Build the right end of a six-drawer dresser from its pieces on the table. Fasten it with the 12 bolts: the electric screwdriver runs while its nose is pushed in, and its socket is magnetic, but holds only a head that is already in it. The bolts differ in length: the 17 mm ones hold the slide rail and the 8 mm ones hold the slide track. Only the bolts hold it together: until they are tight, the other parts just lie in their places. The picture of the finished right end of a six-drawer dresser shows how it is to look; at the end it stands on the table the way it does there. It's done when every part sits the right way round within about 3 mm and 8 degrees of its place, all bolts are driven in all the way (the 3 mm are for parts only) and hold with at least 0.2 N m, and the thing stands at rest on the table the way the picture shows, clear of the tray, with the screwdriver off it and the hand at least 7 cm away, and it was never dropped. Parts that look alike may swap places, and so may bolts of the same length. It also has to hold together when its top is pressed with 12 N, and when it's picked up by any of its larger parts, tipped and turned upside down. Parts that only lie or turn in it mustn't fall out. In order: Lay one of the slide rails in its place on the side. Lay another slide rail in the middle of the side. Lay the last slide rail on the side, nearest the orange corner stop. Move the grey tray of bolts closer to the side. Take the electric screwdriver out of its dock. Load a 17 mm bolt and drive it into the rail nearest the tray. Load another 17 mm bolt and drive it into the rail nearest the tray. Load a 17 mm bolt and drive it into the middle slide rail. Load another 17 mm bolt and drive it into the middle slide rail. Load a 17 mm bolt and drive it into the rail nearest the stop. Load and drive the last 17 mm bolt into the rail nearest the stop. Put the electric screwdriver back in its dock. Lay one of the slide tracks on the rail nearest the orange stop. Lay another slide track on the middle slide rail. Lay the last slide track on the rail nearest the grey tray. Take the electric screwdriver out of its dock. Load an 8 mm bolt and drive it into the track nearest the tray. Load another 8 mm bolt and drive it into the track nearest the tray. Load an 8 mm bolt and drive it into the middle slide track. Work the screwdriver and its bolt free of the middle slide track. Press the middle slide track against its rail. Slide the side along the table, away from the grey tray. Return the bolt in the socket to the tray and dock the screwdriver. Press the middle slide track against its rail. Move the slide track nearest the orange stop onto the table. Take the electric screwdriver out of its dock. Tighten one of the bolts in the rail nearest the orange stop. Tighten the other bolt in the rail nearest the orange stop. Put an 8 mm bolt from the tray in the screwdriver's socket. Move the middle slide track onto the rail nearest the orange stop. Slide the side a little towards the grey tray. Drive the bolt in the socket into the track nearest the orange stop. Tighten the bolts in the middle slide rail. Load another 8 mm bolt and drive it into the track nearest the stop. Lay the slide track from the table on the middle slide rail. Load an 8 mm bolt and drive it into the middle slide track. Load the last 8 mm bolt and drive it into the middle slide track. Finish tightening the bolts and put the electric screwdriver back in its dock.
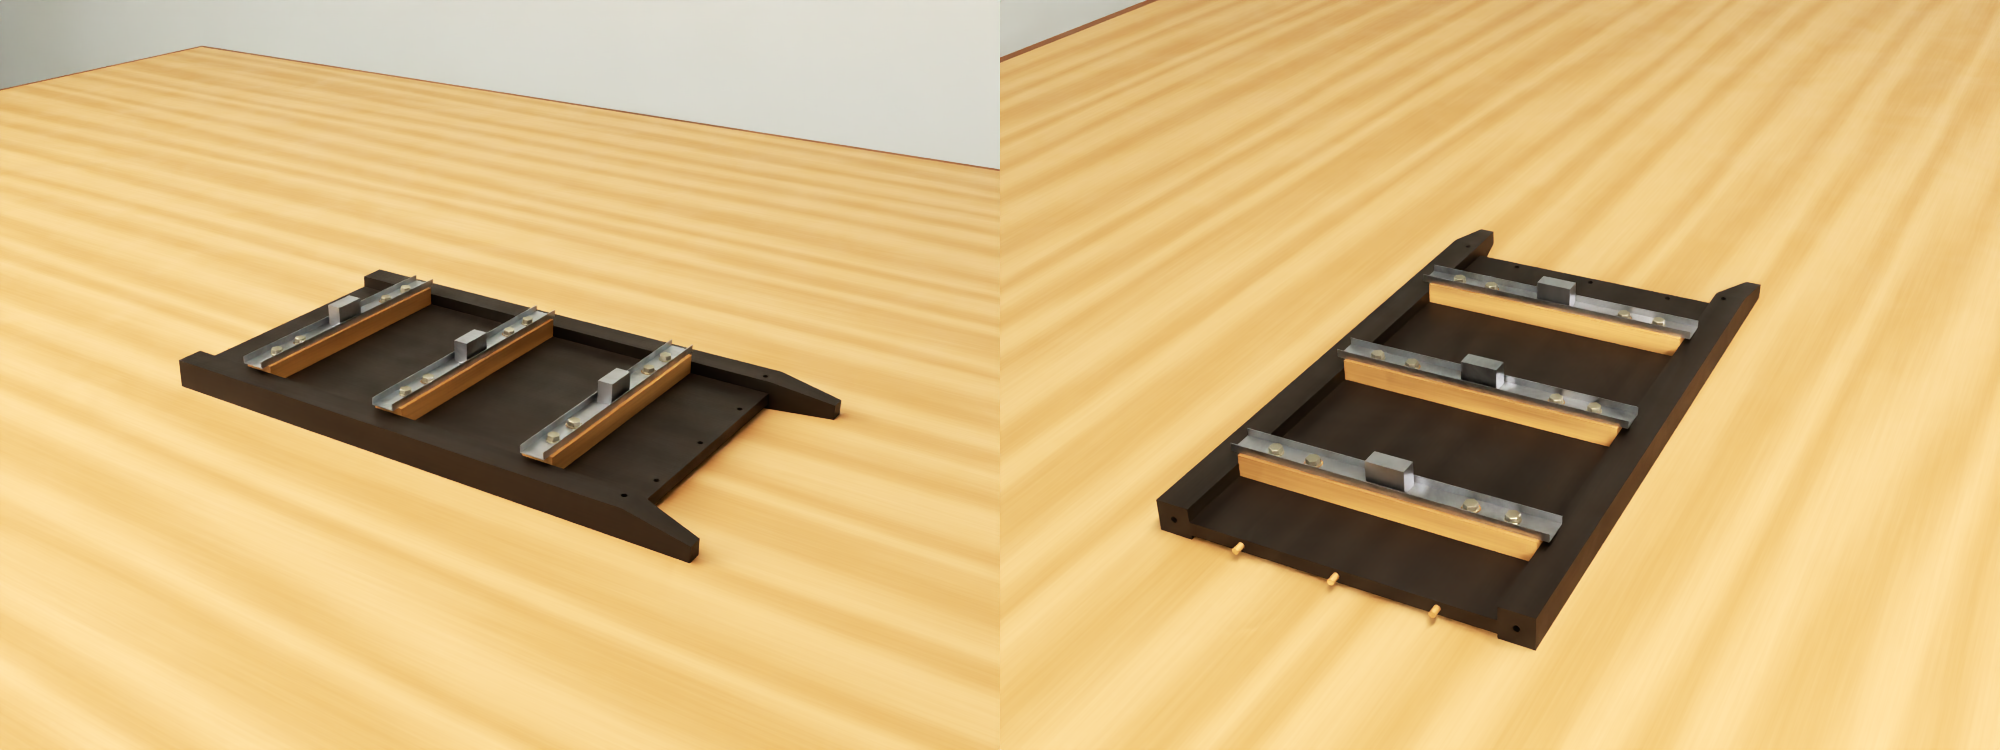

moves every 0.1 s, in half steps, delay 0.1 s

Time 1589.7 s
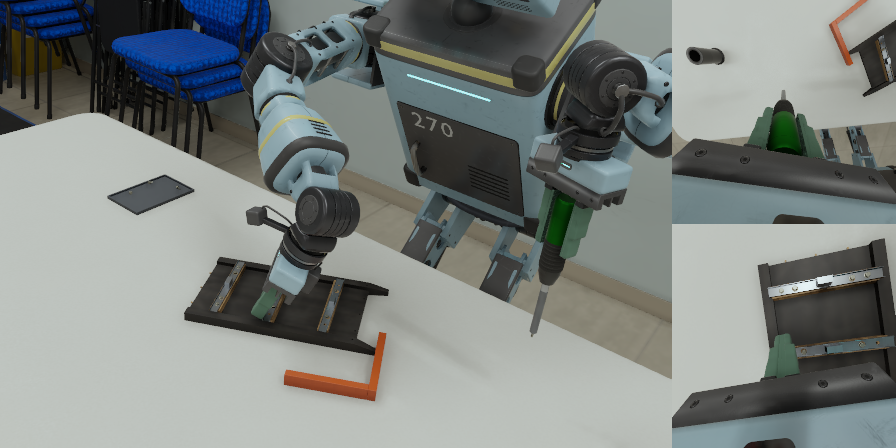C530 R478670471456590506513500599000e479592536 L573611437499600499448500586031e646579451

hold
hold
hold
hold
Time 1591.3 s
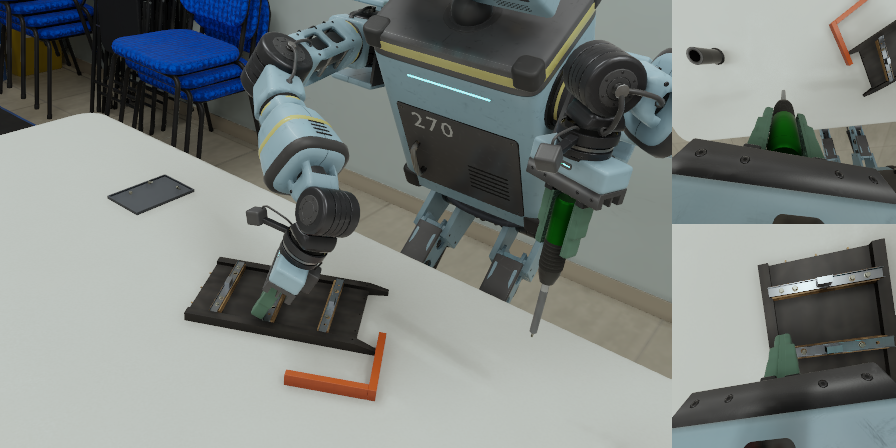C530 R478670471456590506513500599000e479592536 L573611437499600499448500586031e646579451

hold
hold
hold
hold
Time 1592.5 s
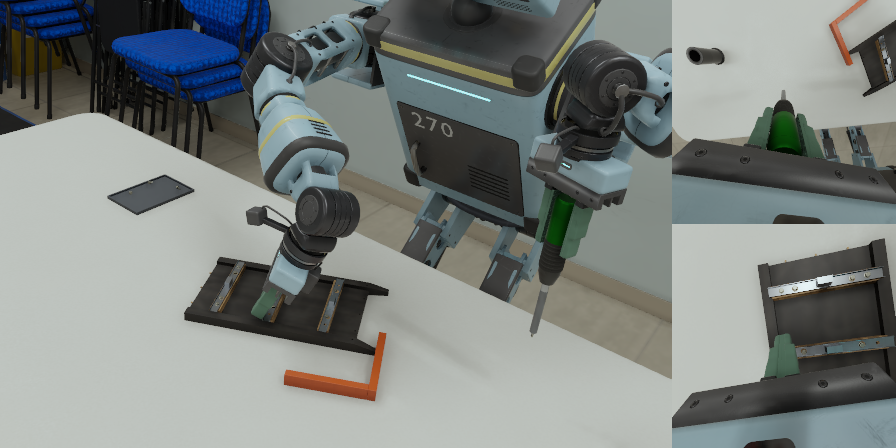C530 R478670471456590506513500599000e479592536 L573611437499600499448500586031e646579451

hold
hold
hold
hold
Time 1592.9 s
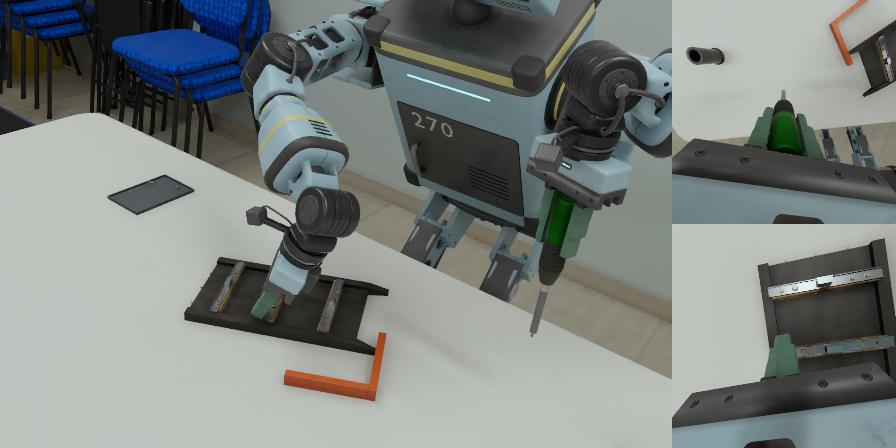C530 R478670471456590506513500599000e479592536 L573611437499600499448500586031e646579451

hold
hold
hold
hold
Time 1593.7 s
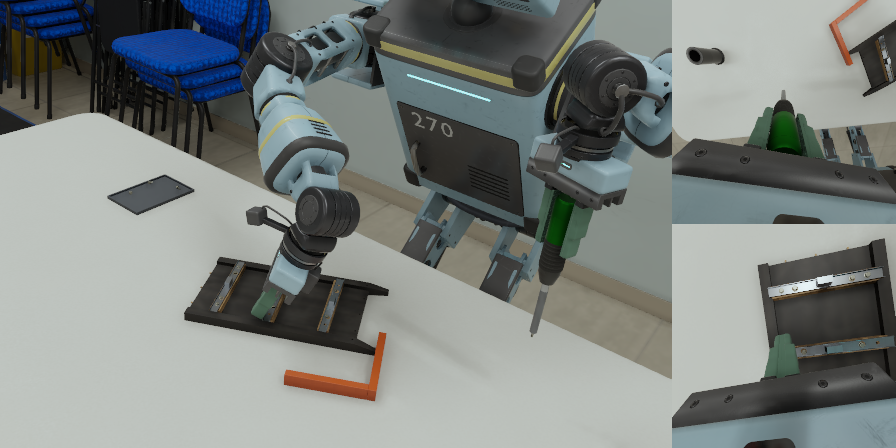C530 R478670471456590506513500599000e479592536 L573611437499600499448500586031e646579451

hold
hold
hold
hold
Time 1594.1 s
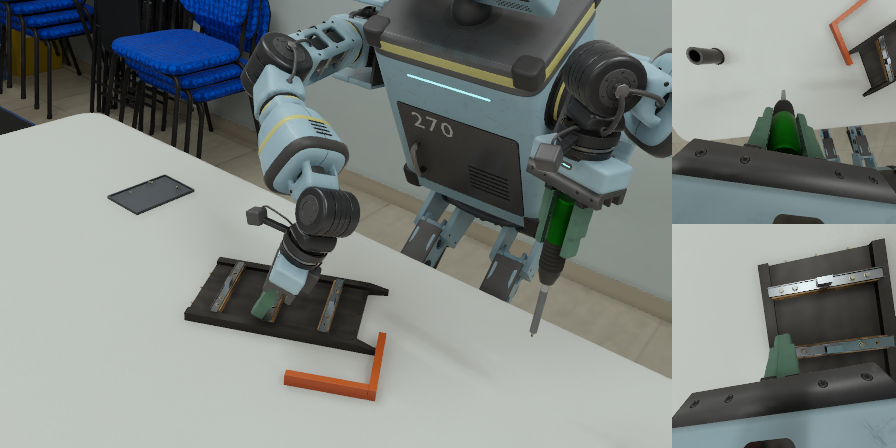C530 R478670471456590506513500599000e479592536 L573611437499600499448500586031e646579451

hold
hold
hold
hold
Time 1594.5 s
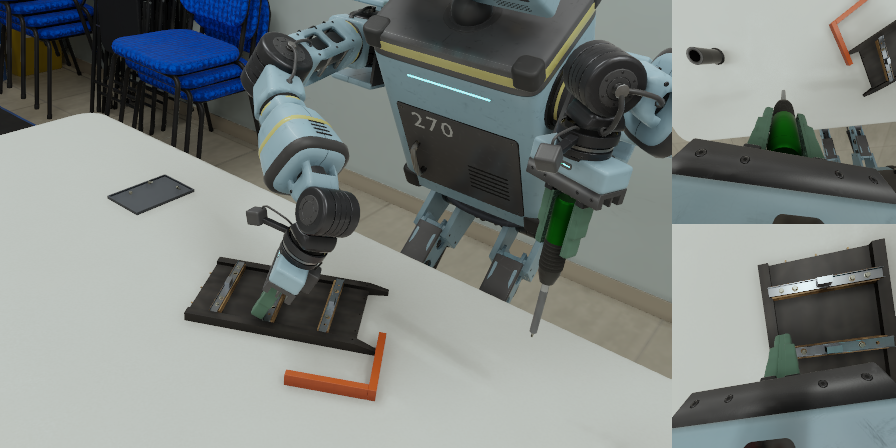C530 R478670471456590506513500599000e479592536 L573611437499600499448500586031e646579451

hold
hold
hold
hold
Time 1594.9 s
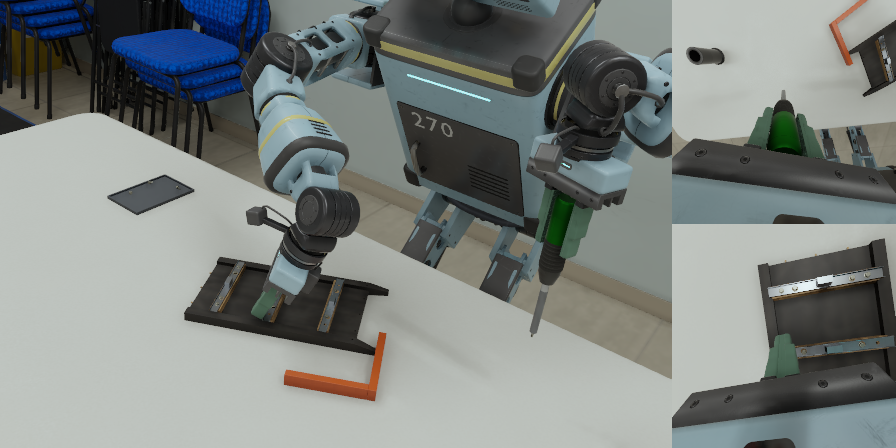C530 R478670471456590506513500599000e479592536 L573611437499600499448500586031e646579451

hold
hold
hold
hold
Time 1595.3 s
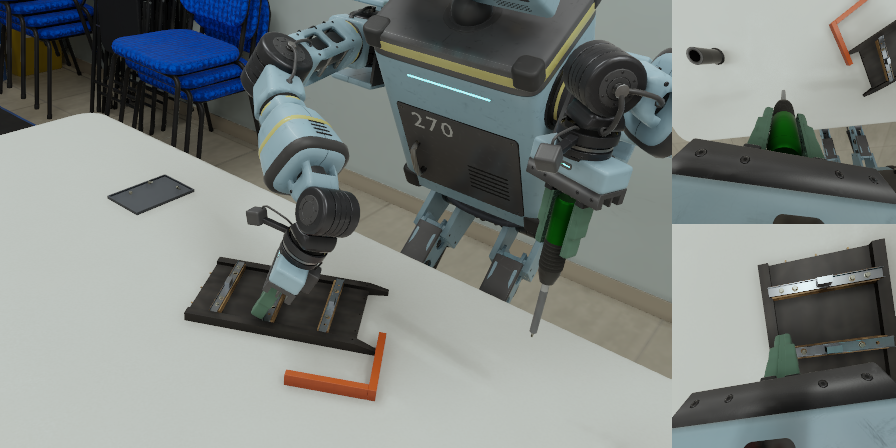C530 R478670471456590506513500599000e479592536 L573611437499600499448500586031e646579451

hold
hold
hold
hold
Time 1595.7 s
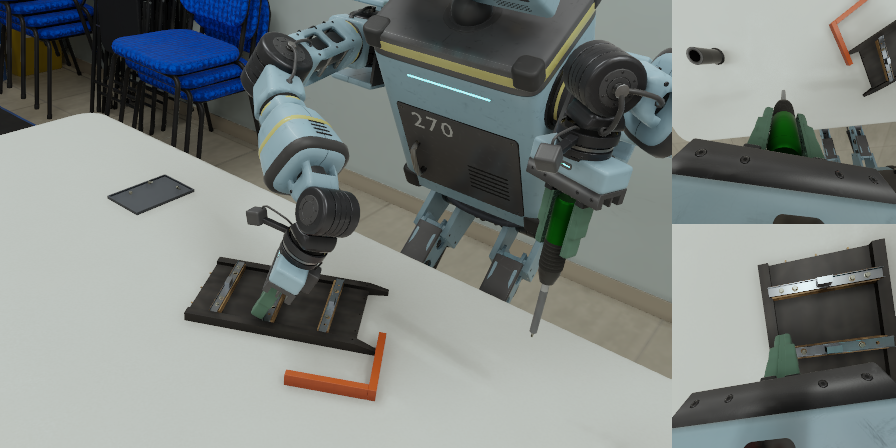C530 R478670471456590506513500599000e479592536 L573611437499600499448500586031e646579451

hold
hold
hold
hold
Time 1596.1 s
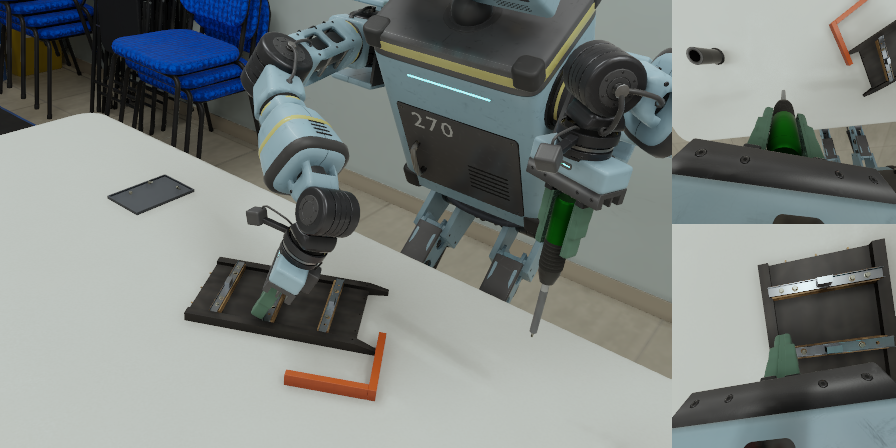C530 R478670471456590506513500599000e479592536 L573611437499600499448500586031e646579451

hold
hold
hold
hold
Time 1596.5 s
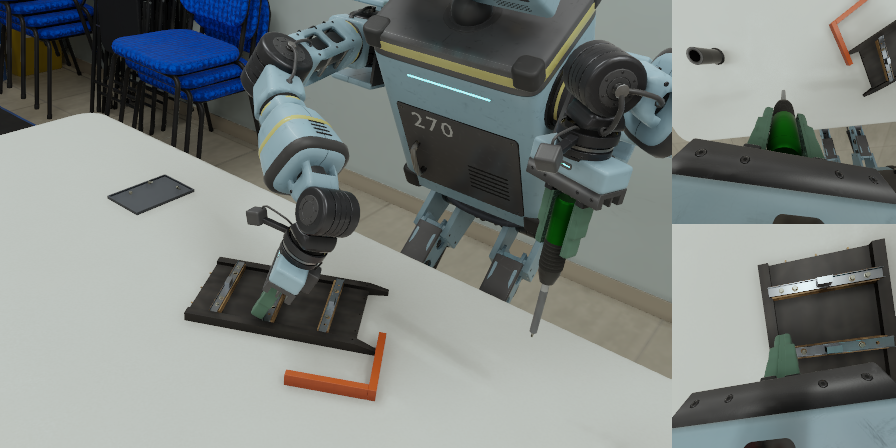C530 R478670471456590506513500599000e479592536 L573611437499600499448500586031e646579451

hold
R520504497
R522504495
R525506496
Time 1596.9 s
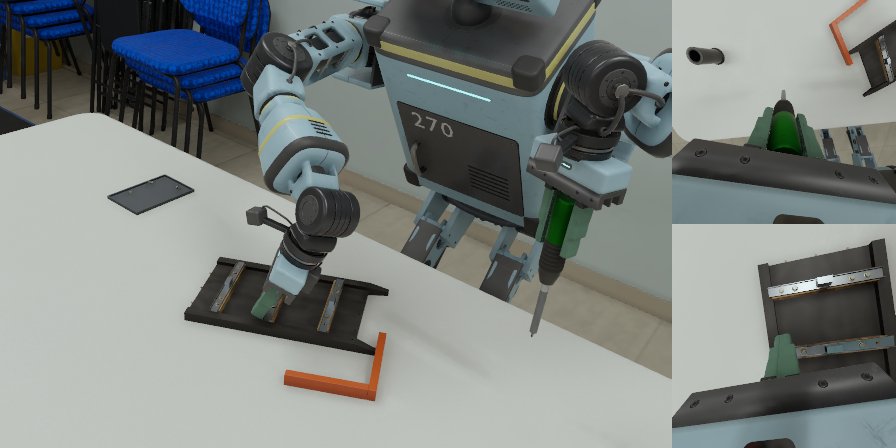C530 R478670471456590506513500599000e479592536 L573611437499600499448500586031e646579451

R528506496
R529506495e511498494
R533506494
R535506493
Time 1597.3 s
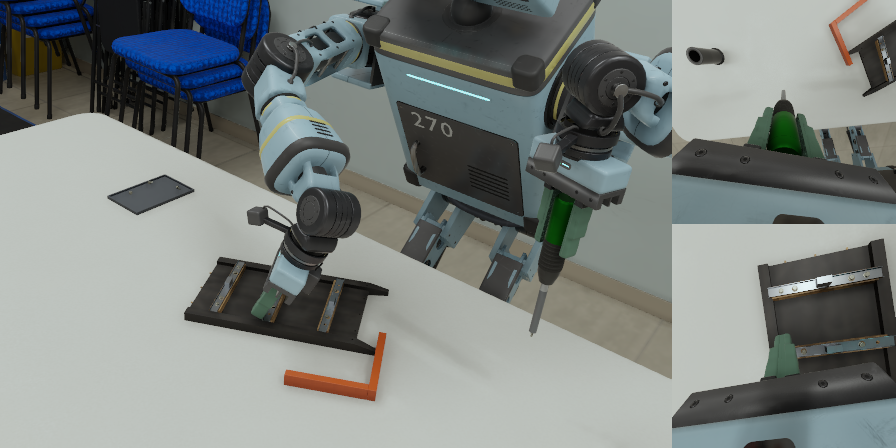C530 R478670471455589506513500599000e480592535 L573611437499600499448501586031e646579451

hold
hold
hold
hold
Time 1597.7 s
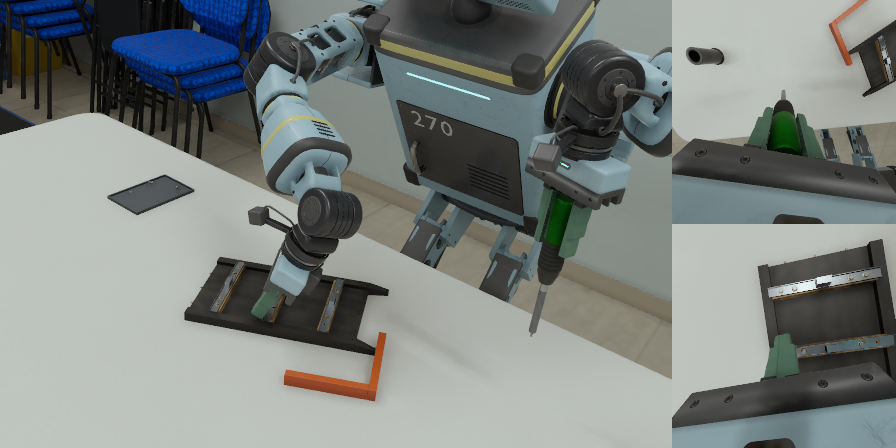C530 R478670471455589506514500599000e480592535 L573611437499600499448501586031e646579451

hold
hold
hold
hold
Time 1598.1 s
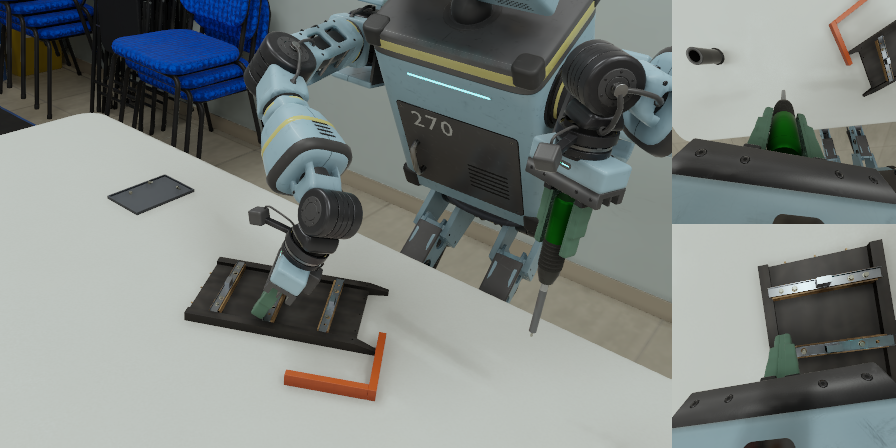C530 R478670471455589507514500599000e480592535 L573611437499600499448501586031e647579451

hold
hold
hold
hold
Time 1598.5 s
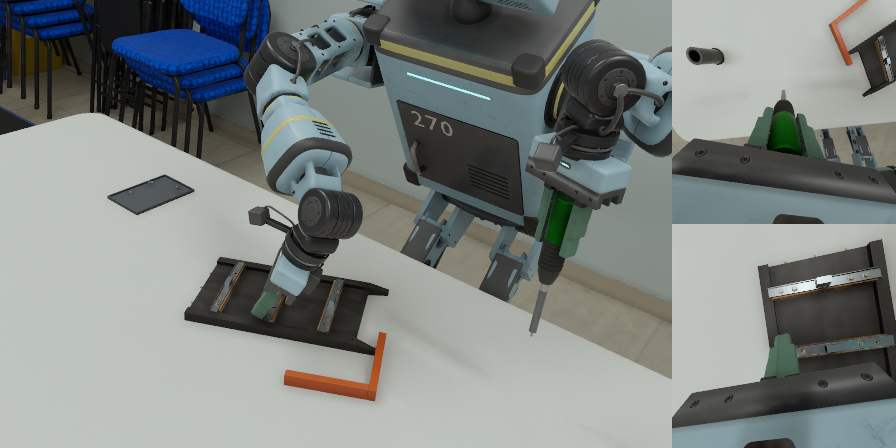C530 R478670471454589507514500599000e480592535 L573611437499600499448501586031e647579451

hold
hold
hold
hold
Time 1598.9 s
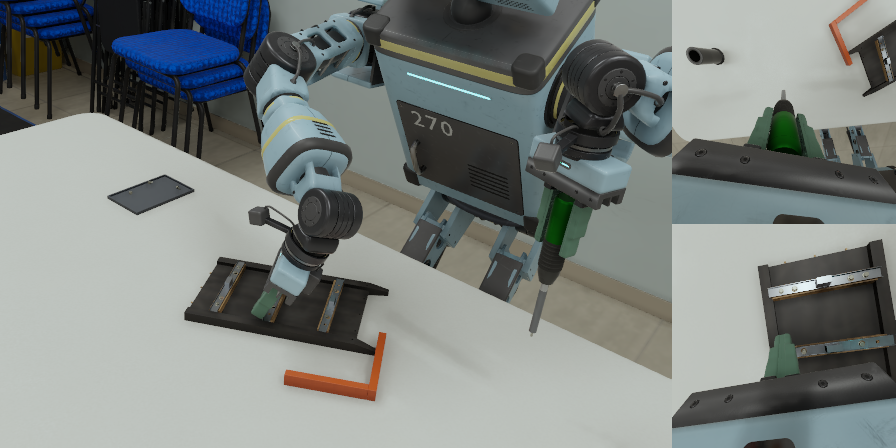C530 R478670471454589507514500599000e480592535 L573611437499600499448501586031e647579451

hold
hold
hold
hold
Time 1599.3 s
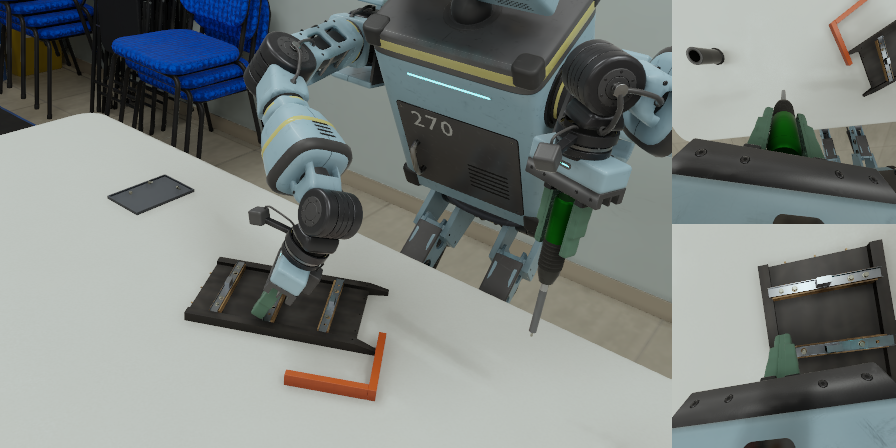C530 R478670471454589507514500599000e480592535 L573611437499600499448501586031e647579451

hold
hold
hold
hold
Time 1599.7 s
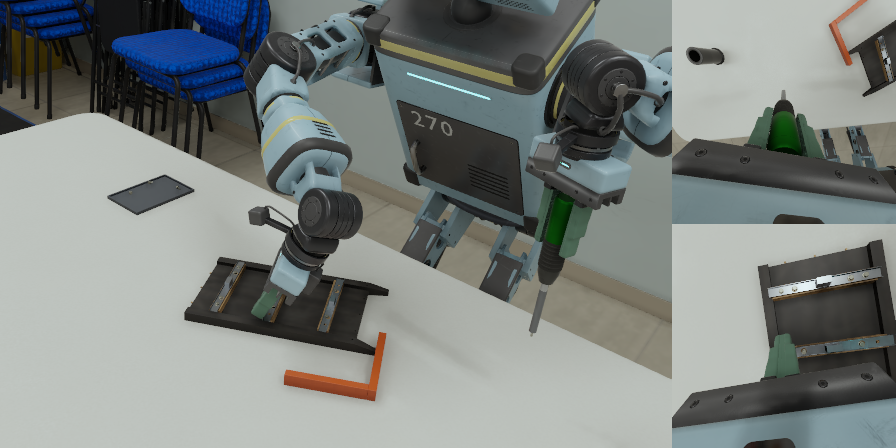C530 R478670471454589507514500599000e480592535 L573611437499600499448501586031e647579451

hold
hold
hold
hold
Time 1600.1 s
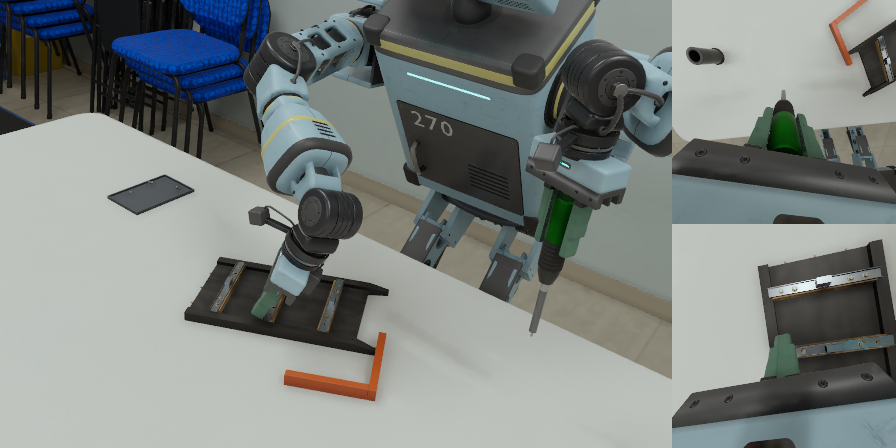C530 R478670471454589507514500599000e480592535 L573611437499600499448501586031e647579451

hold
hold
hold
hold
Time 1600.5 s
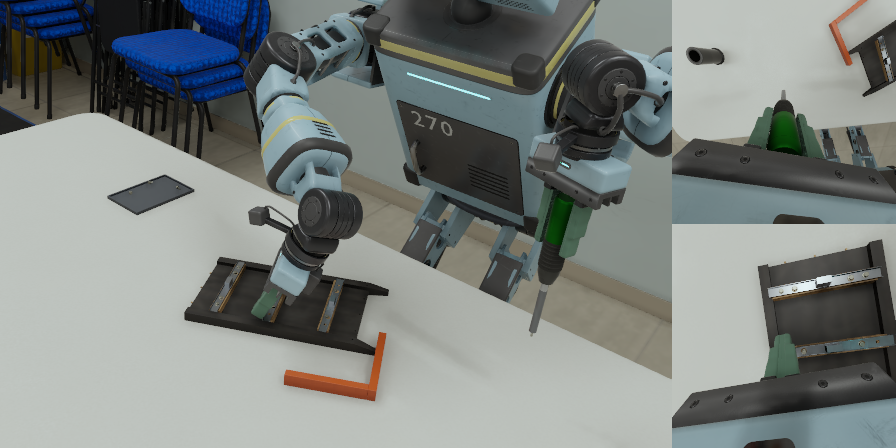C530 R478670471454589507514500599000e480592535 L573611437499600499448501586031e647579451

hold
hold
hold
hold
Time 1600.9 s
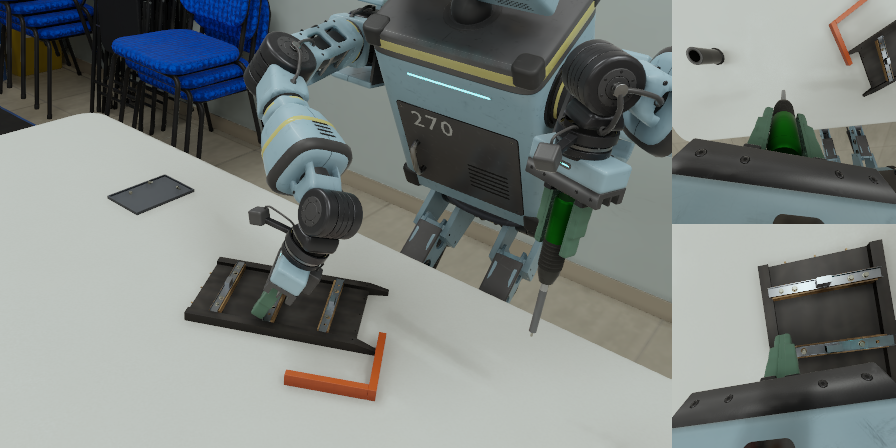C530 R478670471454589507514500599000e480592535 L573611437499600499448501586031e647579451

hold
hold
hold
hold
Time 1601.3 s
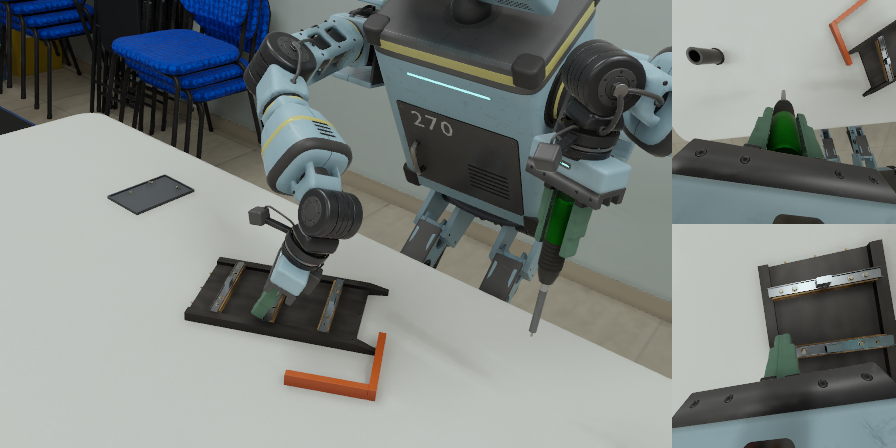C530 R478670471454589507514500599000e480592535 L573611437499600499448501586031e647579451

hold
R536508494
R539508492
hold
